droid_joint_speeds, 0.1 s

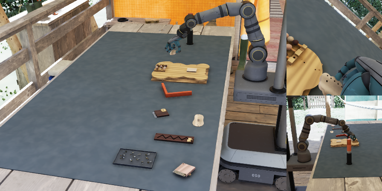R joints -1 12 11 95 -14 41 31, 541 91 69, -6 10 -99, 98 -16 -7, 18, tips 14 18 91, 14 59 92, 5 38 52. Torso joints 308. Base. Camera 171 2074 831, 24 -85 -46, -97 -25 -4

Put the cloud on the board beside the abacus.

[-0.25, 0.44, 0.00, -0.38, -0.37, -0.09, 0.02, 0.96, 0.000, 0.000, 0.000, 0.000, 0.000, 0.000, 0.000, 0.000, 0.000, 0.000, 0.000, 0.000, 0.00]
